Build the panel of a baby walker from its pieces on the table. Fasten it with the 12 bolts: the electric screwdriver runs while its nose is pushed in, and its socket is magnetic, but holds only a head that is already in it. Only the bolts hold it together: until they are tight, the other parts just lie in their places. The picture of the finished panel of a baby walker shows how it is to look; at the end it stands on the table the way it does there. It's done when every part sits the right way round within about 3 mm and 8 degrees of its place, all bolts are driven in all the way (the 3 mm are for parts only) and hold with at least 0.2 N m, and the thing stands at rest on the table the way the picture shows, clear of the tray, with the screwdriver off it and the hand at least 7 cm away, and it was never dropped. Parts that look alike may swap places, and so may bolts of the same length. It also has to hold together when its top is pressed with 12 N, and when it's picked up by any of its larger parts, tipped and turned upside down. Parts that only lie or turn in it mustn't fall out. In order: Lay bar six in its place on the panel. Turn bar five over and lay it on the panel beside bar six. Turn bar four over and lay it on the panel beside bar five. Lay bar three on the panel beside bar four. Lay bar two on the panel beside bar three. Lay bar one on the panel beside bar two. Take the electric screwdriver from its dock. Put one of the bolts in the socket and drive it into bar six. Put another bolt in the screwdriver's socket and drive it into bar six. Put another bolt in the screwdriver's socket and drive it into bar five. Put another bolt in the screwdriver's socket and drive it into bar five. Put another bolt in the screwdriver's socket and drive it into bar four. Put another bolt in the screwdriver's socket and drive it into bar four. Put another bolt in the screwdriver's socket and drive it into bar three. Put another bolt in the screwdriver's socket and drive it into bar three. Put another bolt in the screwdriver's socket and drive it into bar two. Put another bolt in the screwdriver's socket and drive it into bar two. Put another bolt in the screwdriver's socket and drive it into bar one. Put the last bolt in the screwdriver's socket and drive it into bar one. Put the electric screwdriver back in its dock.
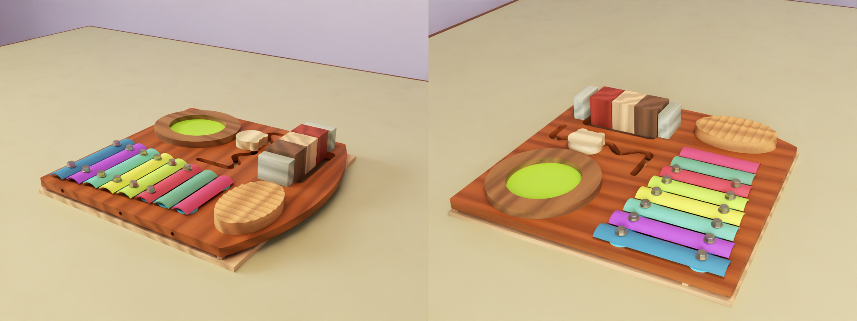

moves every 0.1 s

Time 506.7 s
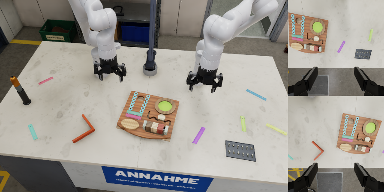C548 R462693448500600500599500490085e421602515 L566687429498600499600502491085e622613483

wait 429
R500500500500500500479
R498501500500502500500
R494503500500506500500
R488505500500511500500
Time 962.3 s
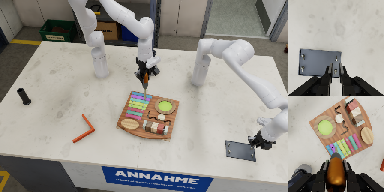C548 R503721479502600498428500430034e432609497 L643757402500598518600501491017e597646441

R503503497 L501515511
R502503498 L501518514500500500497e502498501
L500517512
R500501500 L500512506
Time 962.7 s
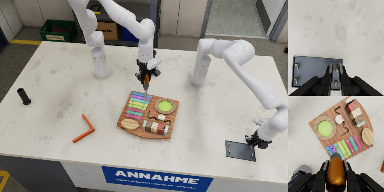C548 R503723478502600498428500430034e433610496 L643764406500598518600502491014e598646441

R500501500 L500509502
L500509501500500500495
R500501501 L500506501
R500502501 L501502500
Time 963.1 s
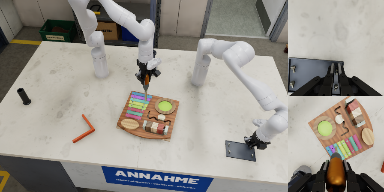C548 R503723478502600498428500431034e433610496 L643767407500598518600502491008e598647440

R500504501 L500502500
R499506501 L500502500
R499506500 L500503500
R499505500 L500503500500500500492
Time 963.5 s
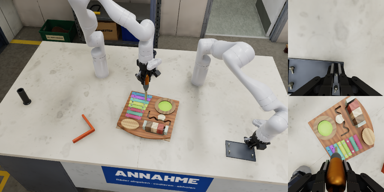C548 R503724479502600498428500430034e433610496 L643768407500598518600502491008e598648440

R499505500
R500503500
L501497500
L500491500
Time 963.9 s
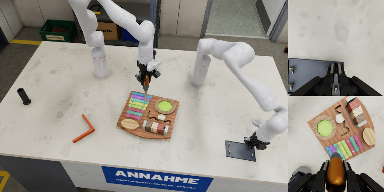C548 R503725479502600498428500430034e433611495 L643768407500598518600502491008e598648440

L501481500
L500474499
L500476500
L500483500
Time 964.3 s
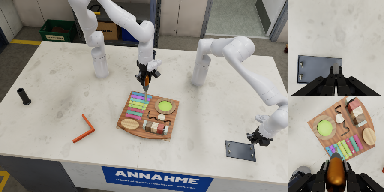C548 R503725478502600499428500430034e433611495 L643758407500598518600501491000e597643443

L500491500
hold
L500499500
hold
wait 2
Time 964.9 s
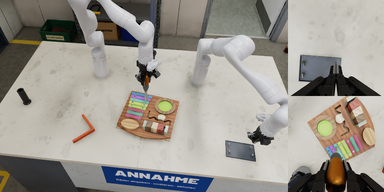C548 R503725478502600499428500430034e433611495 L643757407500598518600502491000e597642444

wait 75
L500500500500500500514
R500503500 L500500500500503501500
R500505500 L500500499500508502500
R500505500 L501500499499513503500
R499504500 L501499499499516503500
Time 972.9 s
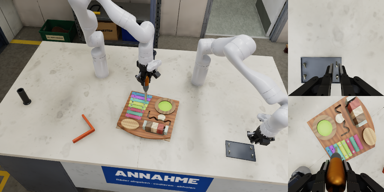C548 R503726479502600499428500430034e434611494 L643757406499598518598504481014e598641444

L501500500499518503500
R499504500 L499500498498518504500
L501500499498518504500
L501500499498518504500
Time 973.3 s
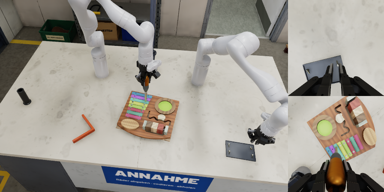C548 R503726479502600498428500430034e434611494 L644757406499599516589508456014e602639446

L499500498498519503500
L500500499498518503500
L501499499498518503500
R500504500 L501500499498518503500
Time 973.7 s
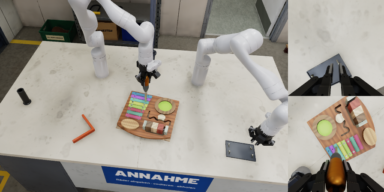C548 R503726479502600498428500430034e433611494 L644757406498599514573511433014e605637448

L499500498498518503500
R499504500 L501500499498518503500
L501500498498519503500
L500500498498519502500
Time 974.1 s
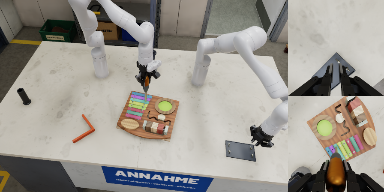C548 R503727479502600498428500430034e434611494 L645757405497599512552512415014e608635450

R500504500 L500500498498518502500
L500500498498518502500
L501500499498518502500
L499500498498518502500
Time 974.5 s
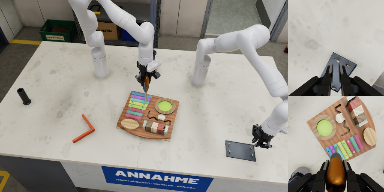C548 R503727479502600498428500430034e434611494 L645757404497599510526510404014e611634452

L499499498497518502500
R499504500 L500500498497518502500
L500500498497519501500
L499500498497519501500
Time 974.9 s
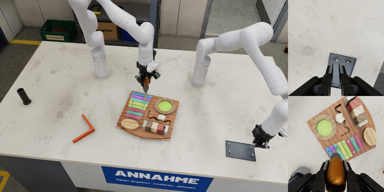C548 R503727479502600498428500430034e434611494 L645757403497600507499507400014e615632455

L499500498497518501500
L501500499498518501500
L499500498498518501500
R499504500 L500499498497518501500
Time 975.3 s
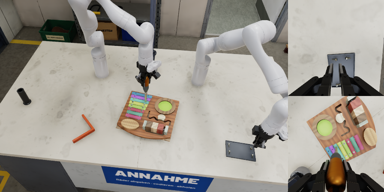C548 R503727479502600498428500430034e434611494 L645757402497600504472503404014e618631457

L499500498497518501500
L500500498497518501500
L500500497497519500500
L500499497497519500500
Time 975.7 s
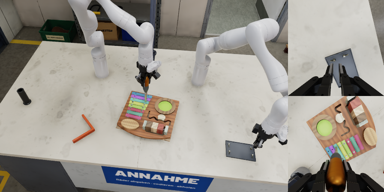C548 R503727479502600498428500430034e434611494 L644757401497600501447499415014e621630459

L499500498497518500500
L500500498496518500500
L500500498496518500500
L499500498497518499500
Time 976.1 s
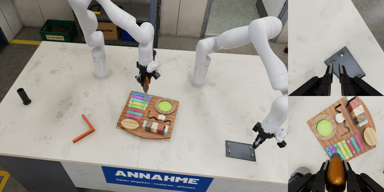C548 R503727479502600498428500430034e434611494 L644757400497600497426496433014e625629462

L499500497497518499500
L499500497497519499500e512500507
L500500498497519499500
L499500498497518499500
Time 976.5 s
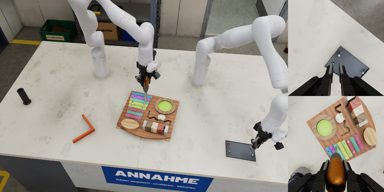C548 R503727479502600498428500430034e434611494 L644756399497600494412495453014e629629464

R500498500 L499500497496518499500
R500492500 L500500497496518499500
R500481500 L499500497497518498500
R500468500 L499500497497518498500
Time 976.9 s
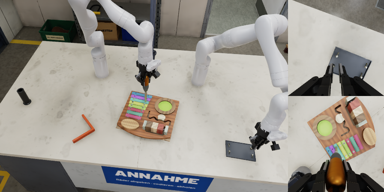C548 R503724479502600498428500430034e433610496 L643757397497599490402495482014e632629466

R507460504 L498500497496518498500
R513460510 L500500498496518498500
R525468518e513498505 L499500498496518498500
R534479525 L499500498497518498500
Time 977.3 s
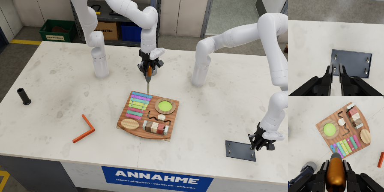C548 R507710481502600498428500431034e434607501 L643756396497599485400498506014e636629469

R540489530 L500500498497516498500
R541491530 L499500497497512498500
R542493530 L500500499498507499500
R541493530
